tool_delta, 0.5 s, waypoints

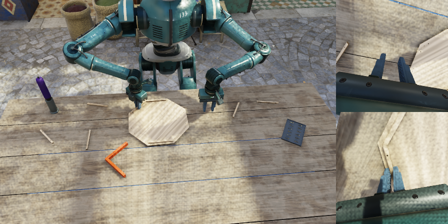R -160 1039 973, 1 100 0, 78 -1 -63, 8. L 203 951 873, -1 100 0, -100 -1 -8, 30. Base. Camera 1064, 0 75 67, 100 0 0

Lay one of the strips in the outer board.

R500500504500499500492 L500499501 B500500500
